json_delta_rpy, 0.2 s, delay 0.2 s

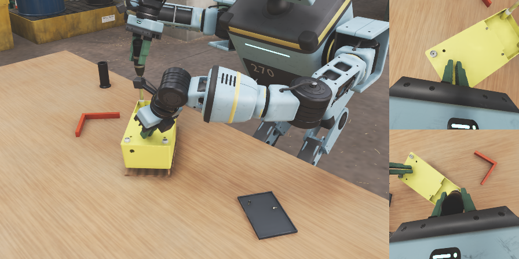R 508 -237 257, 36 1 -93, 3 -100 0, 32. L 629 -52 127, 0 -57 -82, -100 0 0, 8. Base. Camera 1160 668 656, -61 -61 -51, -71 70 0

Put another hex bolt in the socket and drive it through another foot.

{"right": {"position": {"x": 0.6, "y": -0.5, "z": 7.5}, "grip": 0.00}, "left": {"position": {"x": 0.0, "y": 0.0, "z": 0.9}, "grip": 0.08}}
